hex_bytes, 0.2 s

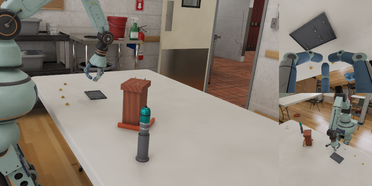R -237 388 1457, -26 97 3, -54 -11 -83, 15, tips 0 -16 133, 13 8 133, -13 7 133. Base. Camera 494, 2 29 96, 100 -6 0

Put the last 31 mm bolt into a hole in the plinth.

6F874991081F8BC65BE52800800800800800800800800800800800800
